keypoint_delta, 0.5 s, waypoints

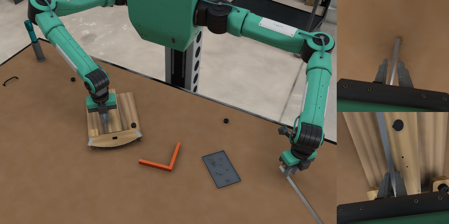R -264 972 876, 0 100 0, 98 0 22, 11. L 440 993 633, 0 100 0, 94 0 33, 22. Base. Camera 1034, 0 73 69, 100 0 0

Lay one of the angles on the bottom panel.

R500501500504500502496500500 L500500500 B500500500
